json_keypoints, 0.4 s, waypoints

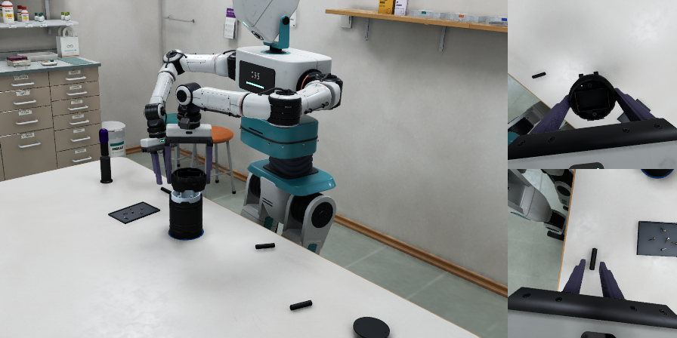R 349 -283 46, -4 21 -98, 99 15 0, 34. L 459 112 207, 1 0 -100, 88 -47 1, 104. Base. Camera 1179 1447 805, -55 -76 -35, -82 57 4
{"right": {"points": [353.8, -308.7, 163.4, 322.8, -287.0, 46.4, 376.2, -279.0, 46.1]}, "left": {"points": [457.5, 111.6, 327.1, 513.5, 82.8, 207.7, 404.1, 141.2, 206.6]}, "base": [0.0, 0.0, 0.000]}

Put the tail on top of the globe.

{"right": {"points": [353.7, -308.4, 163.8, 322.7, -286.6, 46.8, 376.1, -278.6, 46.6]}, "left": {"points": [458.3, 92.9, 320.6, 509.3, 62.8, 201.7, 411.7, 121.5, 199.6]}, "base": [-0.1, 0.0, 0.000]}
